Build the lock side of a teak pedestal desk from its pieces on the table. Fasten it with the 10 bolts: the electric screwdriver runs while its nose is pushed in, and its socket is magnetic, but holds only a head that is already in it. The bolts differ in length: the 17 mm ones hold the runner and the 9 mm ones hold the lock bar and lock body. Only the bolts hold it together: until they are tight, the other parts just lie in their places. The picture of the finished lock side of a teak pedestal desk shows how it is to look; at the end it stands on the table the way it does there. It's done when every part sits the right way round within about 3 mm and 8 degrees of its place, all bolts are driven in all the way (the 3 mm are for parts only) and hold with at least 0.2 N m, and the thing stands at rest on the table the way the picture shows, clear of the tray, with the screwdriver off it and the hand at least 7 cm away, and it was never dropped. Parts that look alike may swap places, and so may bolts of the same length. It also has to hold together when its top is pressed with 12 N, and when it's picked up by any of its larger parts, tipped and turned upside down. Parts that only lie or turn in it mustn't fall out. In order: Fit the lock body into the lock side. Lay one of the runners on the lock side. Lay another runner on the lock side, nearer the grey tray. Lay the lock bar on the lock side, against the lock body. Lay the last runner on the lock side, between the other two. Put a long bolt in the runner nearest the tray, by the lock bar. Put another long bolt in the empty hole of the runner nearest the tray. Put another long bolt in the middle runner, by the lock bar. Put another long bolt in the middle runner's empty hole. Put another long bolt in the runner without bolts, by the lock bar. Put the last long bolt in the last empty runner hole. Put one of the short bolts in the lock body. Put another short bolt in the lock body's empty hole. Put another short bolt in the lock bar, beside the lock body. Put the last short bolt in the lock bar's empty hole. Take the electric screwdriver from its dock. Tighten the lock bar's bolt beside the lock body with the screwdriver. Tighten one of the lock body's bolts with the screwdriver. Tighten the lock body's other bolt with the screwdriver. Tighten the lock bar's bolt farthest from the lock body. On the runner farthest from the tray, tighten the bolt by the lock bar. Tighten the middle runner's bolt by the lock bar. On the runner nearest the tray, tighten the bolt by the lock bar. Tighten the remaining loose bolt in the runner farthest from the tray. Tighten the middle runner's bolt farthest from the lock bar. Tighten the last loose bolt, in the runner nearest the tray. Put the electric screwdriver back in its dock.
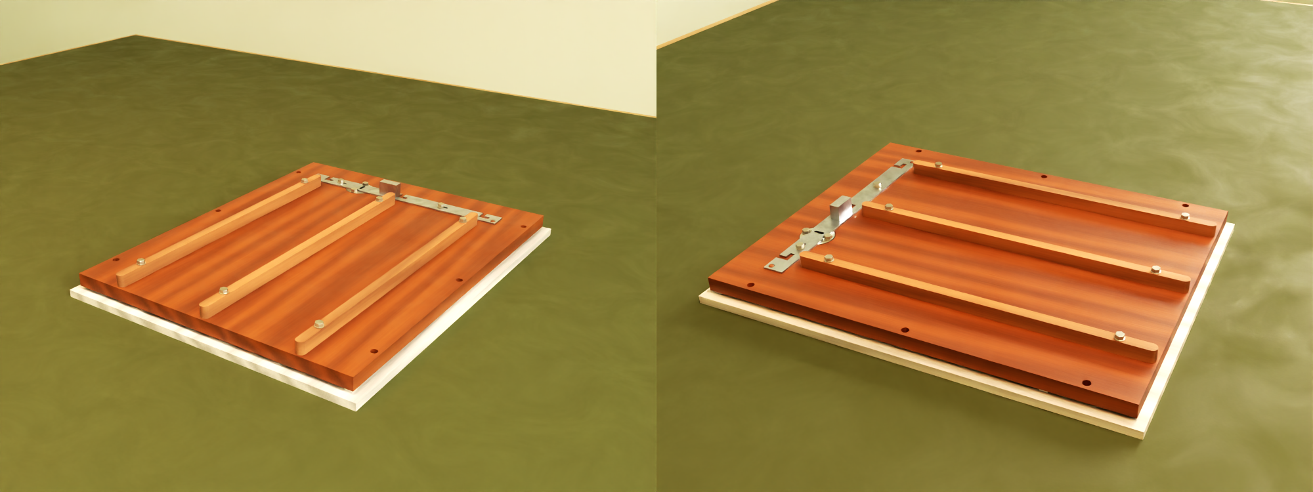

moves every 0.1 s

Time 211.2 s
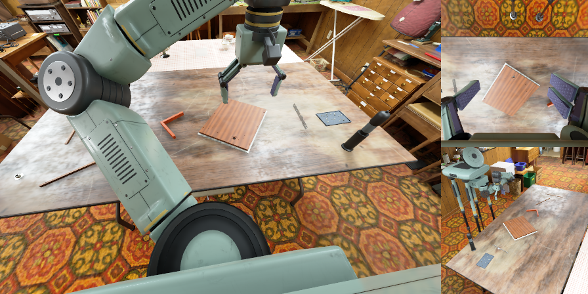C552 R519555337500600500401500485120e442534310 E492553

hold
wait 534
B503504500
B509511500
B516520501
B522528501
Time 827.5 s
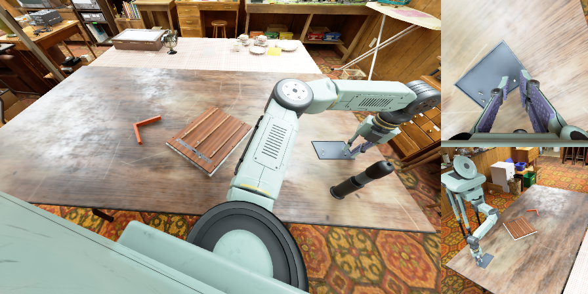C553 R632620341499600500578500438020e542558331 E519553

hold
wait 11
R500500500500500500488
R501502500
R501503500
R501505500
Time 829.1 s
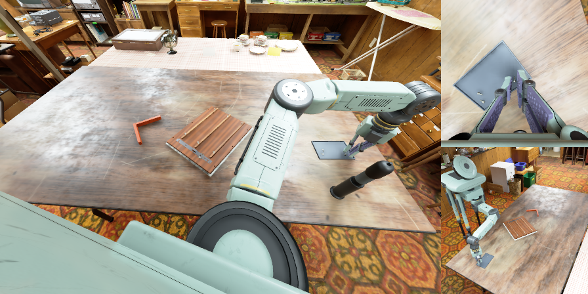C553 R632620341500600500578500438005e542558331 E519553

R500505500
R500505500500499500500
R500505500
R500504500
R500503500
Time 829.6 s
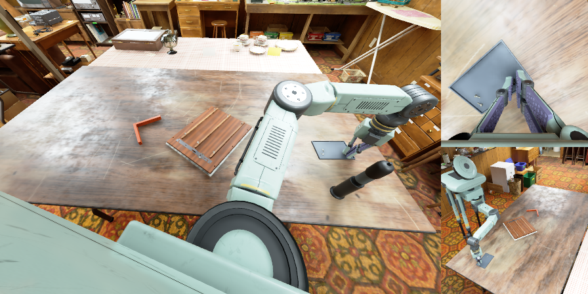C553 R632623341500600500579500438006e542559332 E519553

R500502500
hold
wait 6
R500501501
R499501502
R497501504
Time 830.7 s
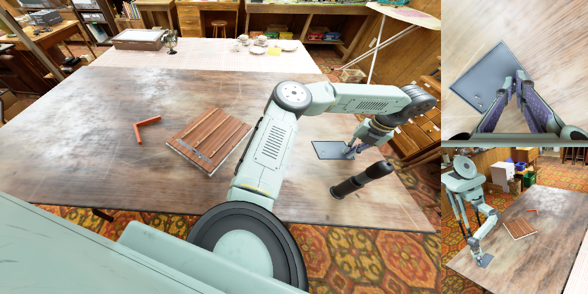C553 R632623341500600500579500438006e542559332 E519553

R496501506
R496501506
R497501504
hold
R500500501
R500499500
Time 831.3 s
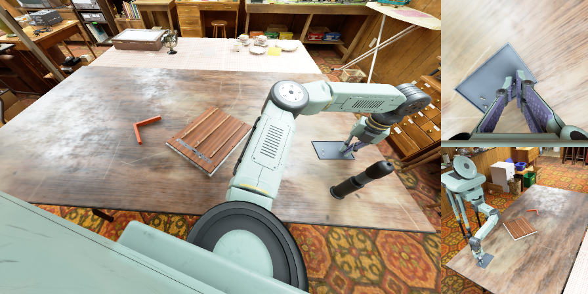C553 R631623343500600500579500438006e541559332 E519553

R500498500
R500496500
R500495501500500500513
R500496500
hold
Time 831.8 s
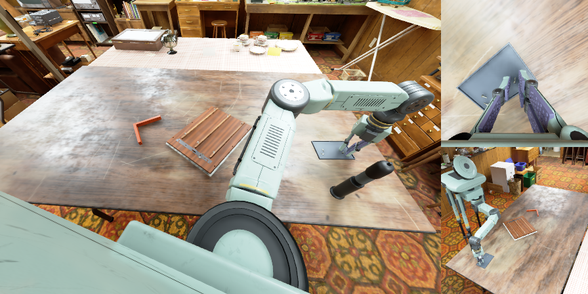C553 R631621343500600500579500438020e541559332 E519553

R501499500
hold
R500500500
hold
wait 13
R500500500500502500493
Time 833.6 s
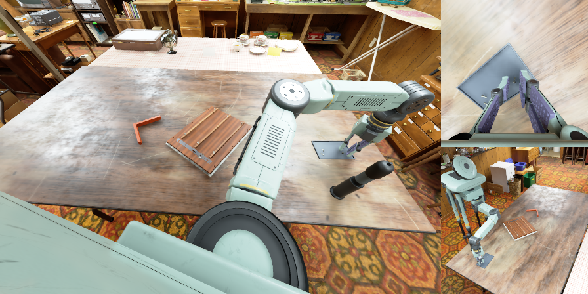C553 R631621343500600500579500438019e541559332 E519553

R500501500500508500500
R501503500500513500500
R501505500500513500500
R501506500500509500500
R500505500500504500500
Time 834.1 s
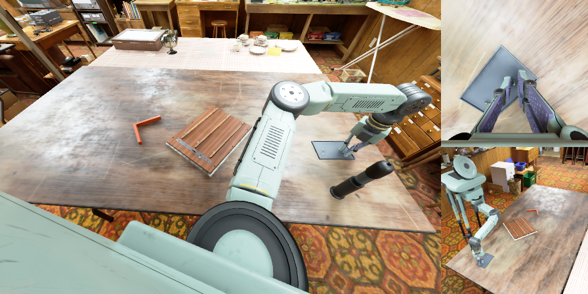C553 R631623343500600500567500425012e541560332 E519553

R500505500
hold
R500503500
R500502500
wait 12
R500501500500500500494
hold
hold
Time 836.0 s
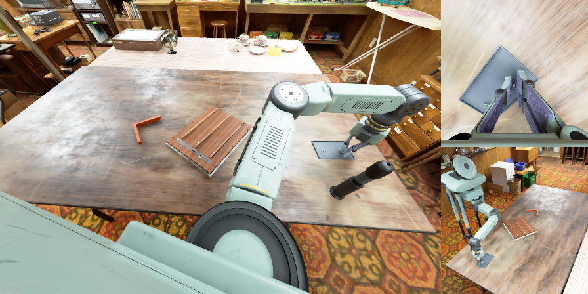C553 R631624343500600500566500425007e541560332 E519553

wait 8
R500501500
hold
R499498500
R498495500
R494489502500497500500
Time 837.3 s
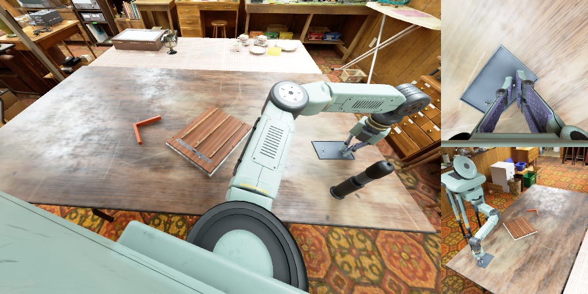C553 R631623343500600500566500425006e541560332 E519553

R488485504500494500500
R476486510500487500500
R464491515500481500500
R456495518500477500500
R454496518499475500500
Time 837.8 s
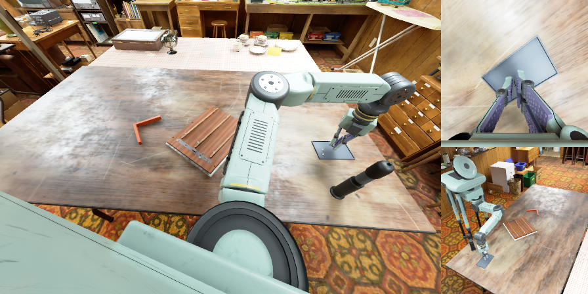C553 R618618348500600500581500441006e526555336 E519553

R455496518499474500500
R454497519500474501500
R453497520500474501500
R453497520499475500500
R453497520499475500500
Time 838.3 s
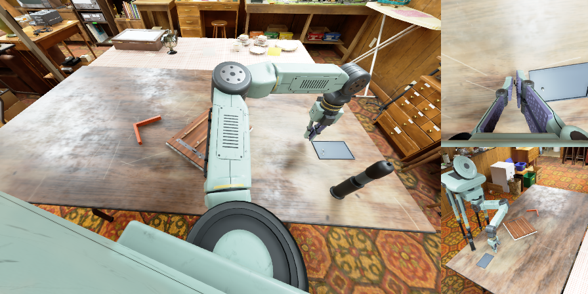C553 R591616358501600500599500489006e503551337 E519553

R453497519500474501500
R453497518500474501500
R452498517500474501500
R452498517499474500500
R453497516499475500500
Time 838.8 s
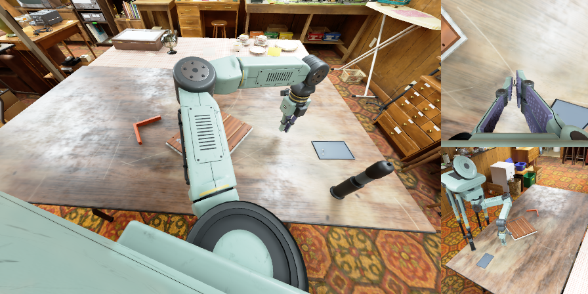C553 R566614367500600500593500537006e482547333 E519553

R454497516500475501500
R455497516500475501500
R456498516500476500500
R457500517500477500500
R466505513500483501500
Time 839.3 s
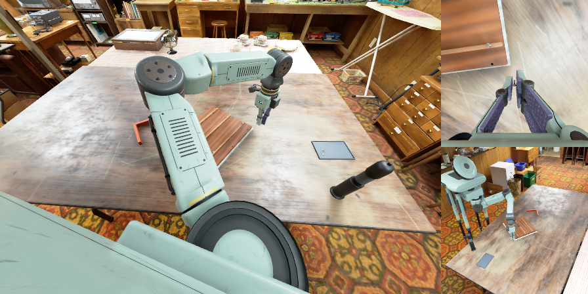C553 R542613376501600500568500574006e467544326 E519553

R474510510500490501500
R484511506500496500500
R491509504500498500500
R496505502
hold
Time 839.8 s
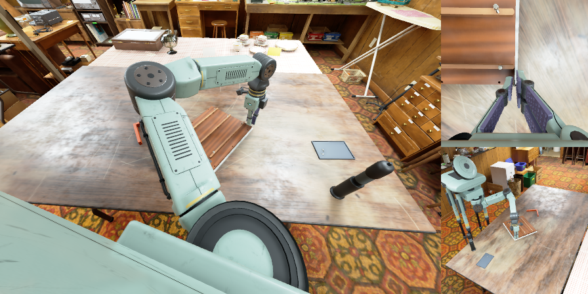C553 R533618379500600500560500580006e462545324 E519553

hold
hold
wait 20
R500501499500499500500
R500504498500498500500
R500505499500497500500
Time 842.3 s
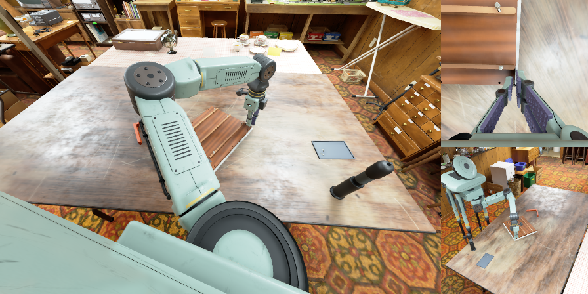C553 R533619378500600500558500581006e462545324 E519553

R500506499
R500505499
R500505500
R500504500
R500503500
R500502500
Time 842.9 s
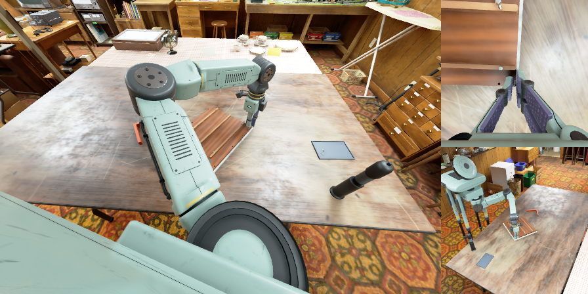C553 R533620378500600500558500582006e462546324 E519553

hold
R500501500
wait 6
Re503492499
hold
hold
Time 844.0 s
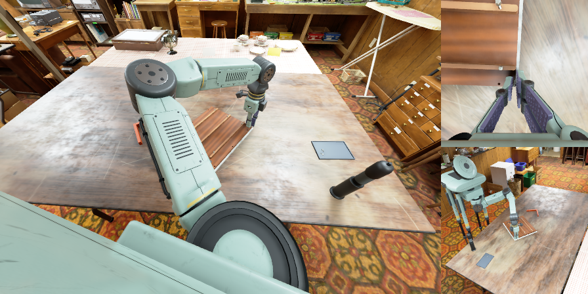C553 R533620378500600500558500582006e463544324 E519553

R500501500500500500506
hold
hold
hold
hold
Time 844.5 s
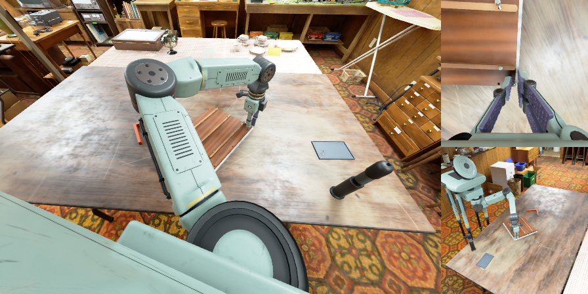C553 R533620378500600500558500582012e463544324 E519553

R500501499501500502500
R500500499503500505500e503500502
R501499498506500509500e507500504
R502498499508500512500e510500506
R503498499510500514500e514501508
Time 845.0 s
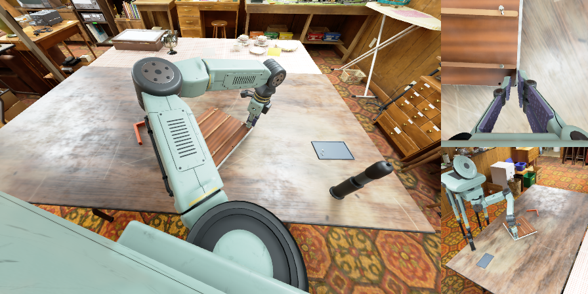C553 R534620378486599509558501582013e466544325 E519553

R503498499511500514500e516503509
R503500498511501515500e517504509
R502500498510501515500
R502500498510501515500
R502499498511500514500
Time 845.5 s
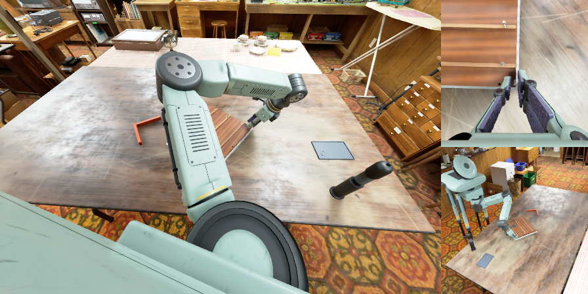C553 R535620377461588528558501581012e476543330 E519553

R502500499511500514500
R502501499510501515500
R502501499510501515500
R502500499511500514500
R502501498511500514500
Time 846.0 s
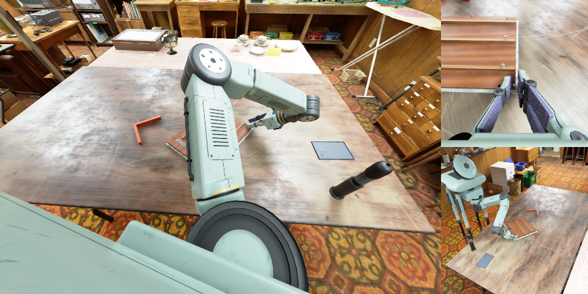C553 R536620376440567543559500581012e491541333 E519553

R502502498511501514500
R502502499510501514500
R502501499510500514500
R502501498511500514500
R502501498511501514500
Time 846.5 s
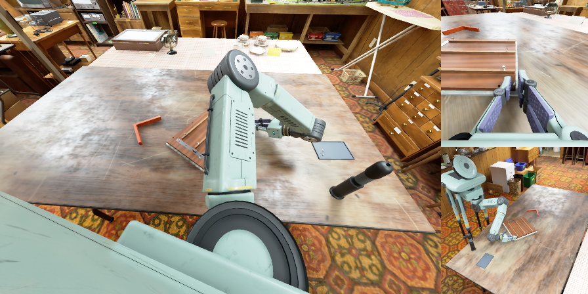C553 R537620375426540555560500580012e507544336 E519553

R502501498509501512500
R502501499507500510500e524504499
R501501499504500506500
hold
R499500500
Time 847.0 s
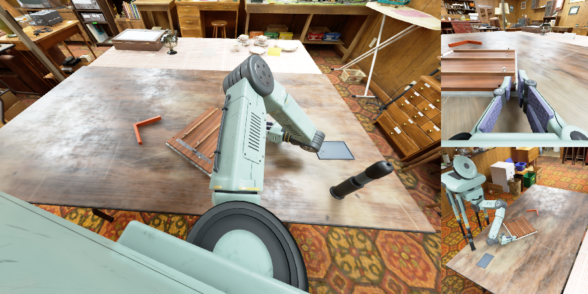C553 R538621375423526558560500580013e516547336 E519553

hold
R500500500
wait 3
R500502500
R500503500
R500503500
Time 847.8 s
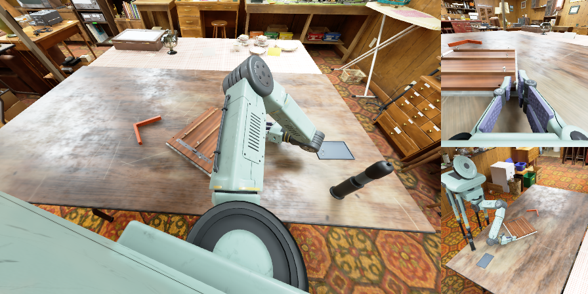C553 R537621375423526558560501580013e516547336 E519553

R500503500
hold
hold
hold
hold
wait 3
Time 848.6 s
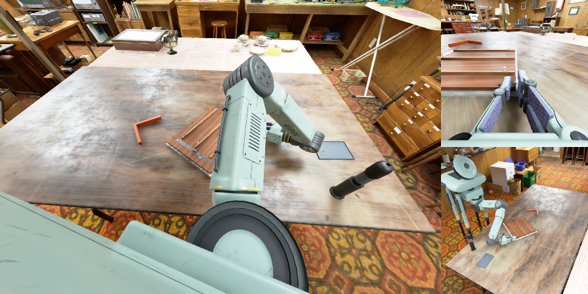C553 R537621375423525558560501580013e516547336 E519553

hold
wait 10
R500502500
R500501500500500499488
hold
hold
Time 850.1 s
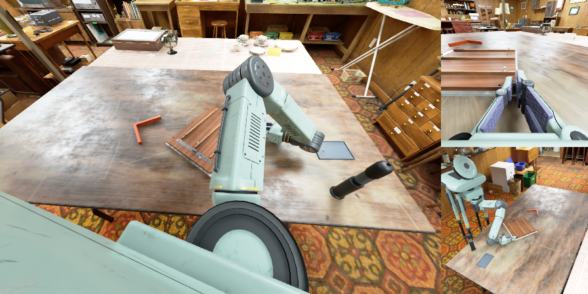C553 R537621375423526558560500580006e516547336 E519553

hold
hold
hold
hold
hold
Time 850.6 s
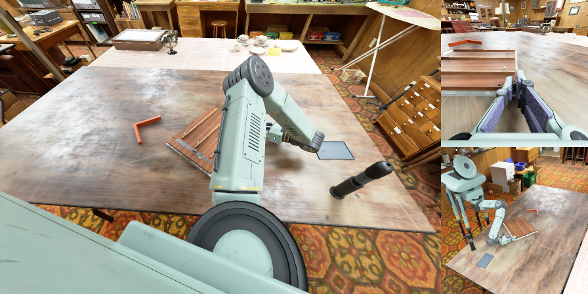C553 R537621375423526558560500580006e516547336 E519553

hold
hold
hold
hold
hold
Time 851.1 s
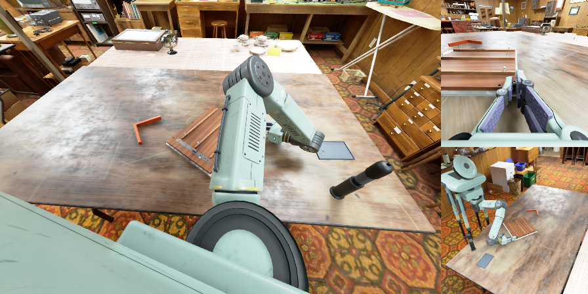C553 R537621375423526558560500580006e516547336 E519553

hold
hold
hold
hold
hold
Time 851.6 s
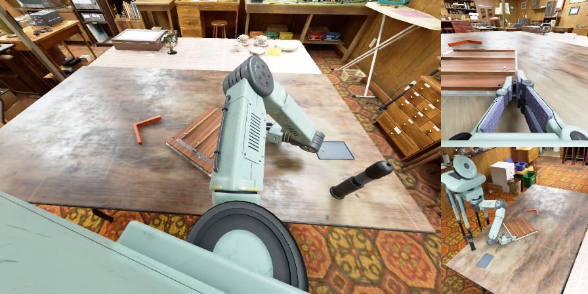C553 R537621375423526558560500580006e516547336 E519553

R500499501498500498500
R500497501497500496500
R499493501495500493500
R499490501492500490500
R499487501490500487500
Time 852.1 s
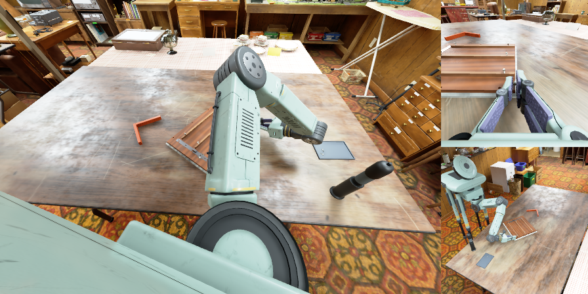C553 R537618375427540555560500580006e510542335 E519553

R499486501489500486500
R495486499489502486500
R490488495489504487500
R483491489490507488500e447493489
R478493485491509490500e436507489
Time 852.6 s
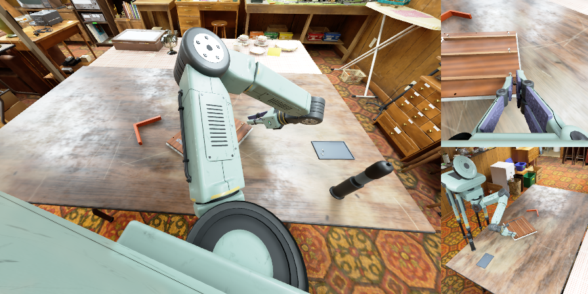C553 R532612372444566550566500575006e489533329 E519553

R473496482490511490500e429517486
R471498482490512491500e430518480
R470499482490512491500
R471500482490512492500e440513468
R471500482489513493500e442525467
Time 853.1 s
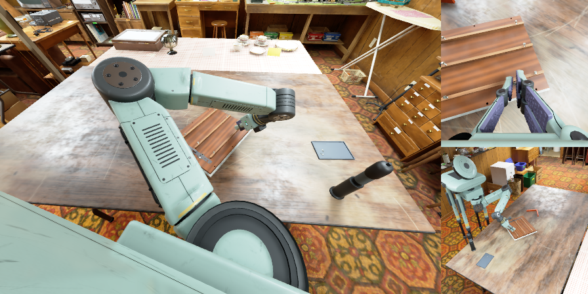C553 R518611363467582546581500558006e455540317 E519553

R471501482489513493500
R471501482488512493500
R472501482488512494500
R473501483487512495500
R474501483487512495500
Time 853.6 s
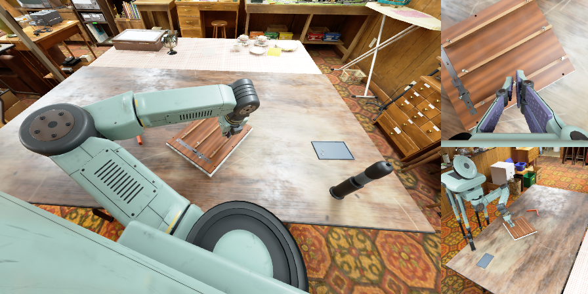C553 R503611353486594532592500538006e432550296 E519553

R473501482487512496500e477510463
R473500482488512496500
R473500482487513497500
R475500484486513497500
R477502485487512498500
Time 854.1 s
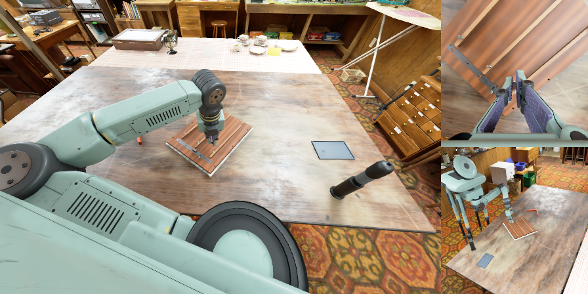C553 R489610344499599512599499516005e422556279 E519553

R478504485488511499500
R480508486491508500500
R485512490494505500500
R490513494
R494511496
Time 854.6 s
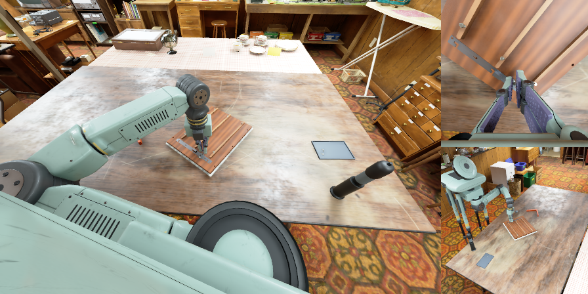C553 R481616338500600500600500505005e419560272 E519553

R498506498500500501500
R500502499
hold
hold
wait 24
R500501500499500500500
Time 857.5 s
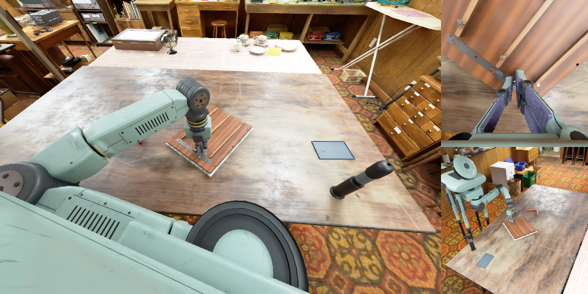C553 R481617338500600500600500505005e419561272 E519553

R499503500
R499504501499500501500
R499503501499500501500
R500503500
R500504500
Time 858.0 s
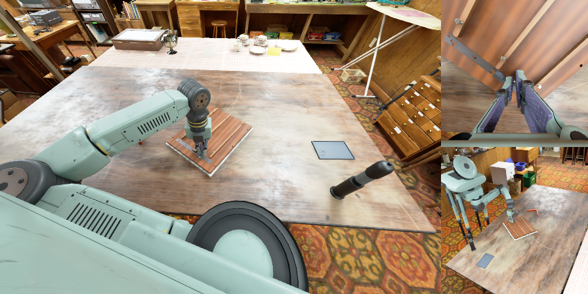C553 R481618338499600498600501505005e420561273 E519553

R500503500
hold
hold
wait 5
R500501500
hold
